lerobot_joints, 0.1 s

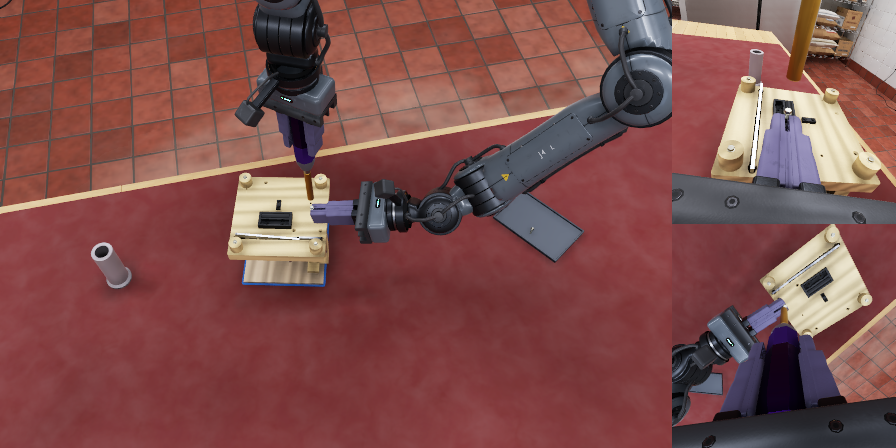R joints 99 -1 -109 102 -69 5 12, 365 58 364, 0 0 -100, 0 -100 0, 29. L joints 33 45 -104 85 25 28 -137, 358 69 169, 33 -92 -20, -94 -34 0, 2. Torso joints 622. Base. Camera 874 406 1078, -47 -28 -84, -46 89 -4
{"right_j1.pos": 98.8, "right_j2.pos": -0.7, "right_j3.pos": -109.3, "right_j4.pos": 102.1, "right_j5.pos": -69.1, "right_j6.pos": 4.5, "right_j7.pos": 12.3, "right_grip.pos": 31, "left_j1.pos": 33.0, "left_j2.pos": 44.9, "left_j3.pos": -103.7, "left_j4.pos": 85.3, "left_j5.pos": 24.8, "left_j6.pos": 27.7, "left_j7.pos": -136.7, "left_grip.pos": 2, "t1.pos": 622.4, "forward.pos": 0.0, "left.pos": 0.0, "turn_left.pos": 0.0}

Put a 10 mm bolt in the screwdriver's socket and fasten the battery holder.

{"right_j1.pos": 97.1, "right_j2.pos": -0.8, "right_j3.pos": -110.7, "right_j4.pos": 101.7, "right_j5.pos": -68.1, "right_j6.pos": 2.8, "right_j7.pos": 11.8, "right_grip.pos": 20, "left_j1.pos": 33.0, "left_j2.pos": 44.9, "left_j3.pos": -103.7, "left_j4.pos": 85.3, "left_j5.pos": 24.8, "left_j6.pos": 27.8, "left_j7.pos": -136.7, "left_grip.pos": 0, "t1.pos": 622.5, "forward.pos": 0.0, "left.pos": 0.0, "turn_left.pos": 0.0}
